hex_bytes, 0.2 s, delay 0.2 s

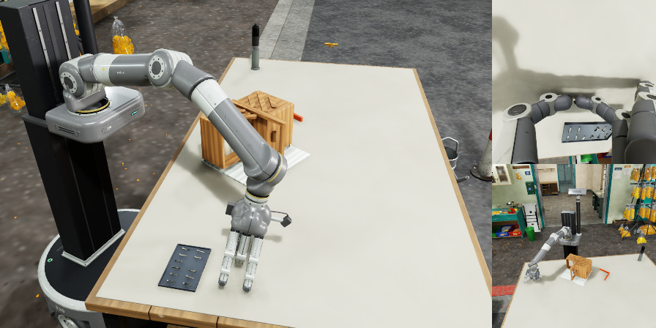R -18 850 848, -23 97 -10, -10 -12 -99, 5, tips 0 -16 157, 30 115 165, 0 12 160, -30 116 164. Base. Camera 855, 0 55 84, 100 0 0

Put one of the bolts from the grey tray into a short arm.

7F68067CF800800800F6C80080080080084E7CC8008008008008427CB800800800
